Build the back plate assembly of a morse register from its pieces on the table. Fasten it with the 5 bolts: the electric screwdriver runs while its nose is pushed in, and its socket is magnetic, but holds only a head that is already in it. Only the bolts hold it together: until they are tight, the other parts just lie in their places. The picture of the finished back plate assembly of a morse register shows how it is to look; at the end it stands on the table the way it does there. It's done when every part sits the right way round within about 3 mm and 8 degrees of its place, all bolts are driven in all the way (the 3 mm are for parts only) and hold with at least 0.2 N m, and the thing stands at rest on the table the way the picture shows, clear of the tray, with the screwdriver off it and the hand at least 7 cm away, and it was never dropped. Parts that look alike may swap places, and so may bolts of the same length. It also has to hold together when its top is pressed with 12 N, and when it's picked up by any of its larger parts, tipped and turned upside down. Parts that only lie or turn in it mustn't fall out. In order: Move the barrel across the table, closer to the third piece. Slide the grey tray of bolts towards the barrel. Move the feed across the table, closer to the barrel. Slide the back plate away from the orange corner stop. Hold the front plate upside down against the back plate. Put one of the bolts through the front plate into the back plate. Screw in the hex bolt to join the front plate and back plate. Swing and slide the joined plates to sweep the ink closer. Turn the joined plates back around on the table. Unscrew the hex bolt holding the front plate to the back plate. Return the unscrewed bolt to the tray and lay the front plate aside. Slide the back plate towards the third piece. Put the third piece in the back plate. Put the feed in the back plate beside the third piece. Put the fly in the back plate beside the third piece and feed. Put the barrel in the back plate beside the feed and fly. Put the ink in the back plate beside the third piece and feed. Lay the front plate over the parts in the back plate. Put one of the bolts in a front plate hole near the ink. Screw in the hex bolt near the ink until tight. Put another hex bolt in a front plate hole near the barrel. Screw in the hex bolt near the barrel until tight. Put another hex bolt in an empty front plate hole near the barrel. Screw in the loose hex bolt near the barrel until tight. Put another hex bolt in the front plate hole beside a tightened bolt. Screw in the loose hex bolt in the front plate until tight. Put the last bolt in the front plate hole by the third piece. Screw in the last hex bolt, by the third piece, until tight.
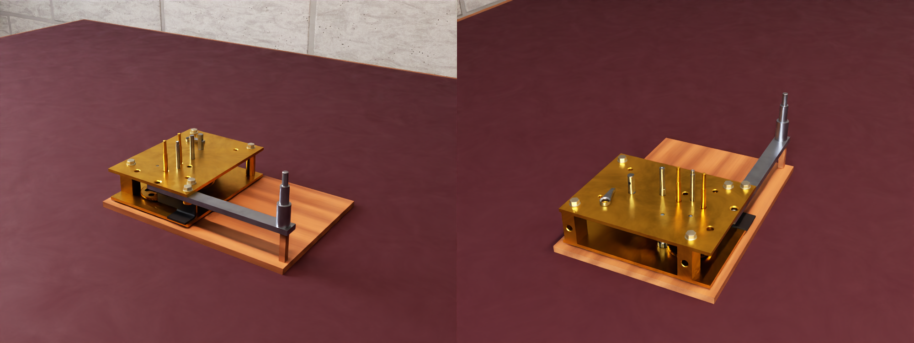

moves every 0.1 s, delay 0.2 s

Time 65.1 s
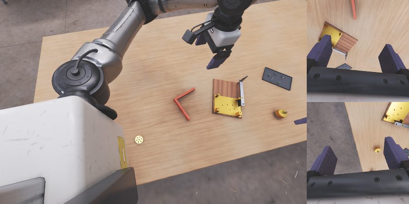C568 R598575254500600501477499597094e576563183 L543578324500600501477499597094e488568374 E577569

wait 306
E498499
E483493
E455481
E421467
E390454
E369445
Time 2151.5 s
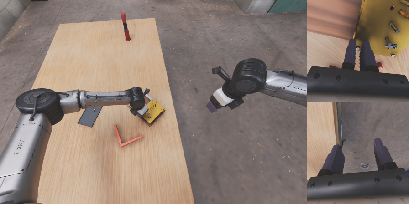C562 R563608304500600500590500543060e630554258 L478663319500600500582500442012e407587291 E502562

L499500500500448500500
L500500500500448500500
L501501499500448500500
L501501499500448500500
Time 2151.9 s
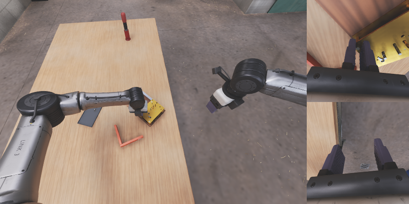C562 R563608304500600500590500543060e630554258 L477662318500600500599500511012e406590290 E502562

L500500500500460500488
L499500500500480500500e500500500
hold
hold
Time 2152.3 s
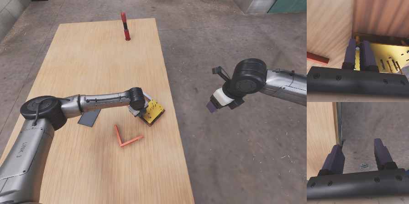C562 R563608304500600500590500543060e630554258 L478663318500600500569500573012e405594288 E502562

hold
hold
hold
hold
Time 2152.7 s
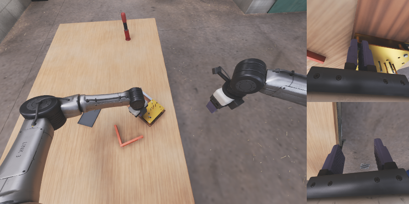C562 R563608304500600500590500543060e630554258 L477663318500600501565499576007e405593288 E502562

hold
hold
hold
hold
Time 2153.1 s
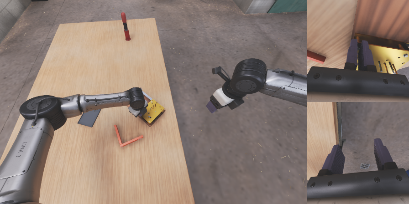C562 R563608304500600500590500543060e630554258 L477663318500600501565499576007e405593288 E502562

hold
L501501500
L501503500
L501506500
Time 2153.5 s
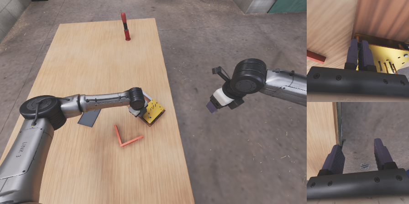C562 R563608304500600500590500543060e630554258 L477663318500600501565499576007e405593288 E502562

L501509500
L501512500
L501515500
L501517500500503500500
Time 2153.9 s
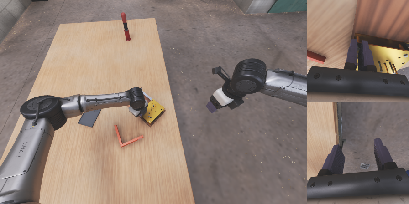C562 R563608304500600500590500543060e630554258 L478663318500600501565500576007e406593288 E502562

L501518500500510500500
L501519500500516500500
L501519500501519500500
L501519500501519500500
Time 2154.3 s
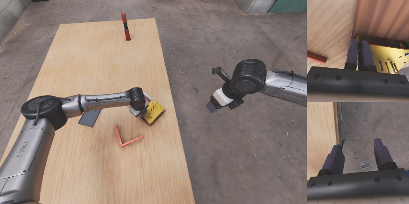C562 R563609304500600500590500543060e630554258 L478663318500600500570500572007e406593288 E502562

L501519500500519500500
L501519500500520500500
L501519500501520500500
L501519499501519500500
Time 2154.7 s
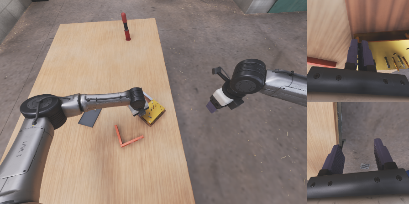C562 R563609304500600500590500543060e630554258 L478663318500600500586500550006e406592289 E502562

L501519499500520500500
L501519499500520500500
L501519499500520500500
L501519498501520500500
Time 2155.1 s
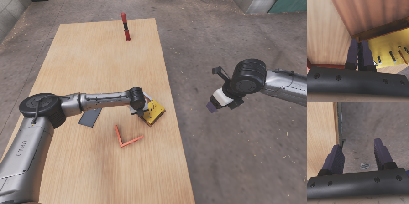C562 R563608304500600500590500543060e630554258 L478663318500600500597500525006e407591289 E502562

L501519498501520500500
L500519498500520500500
L500520498500520500500
L500520497500520500500
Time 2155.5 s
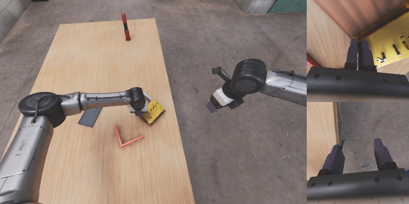C562 R563608304500600500590500543060e630554258 L478663319500600500600500497007e407590290 E502562

L500520497500519500500
L500520497500519500500
L499520497500520501500
L499520497500520501500
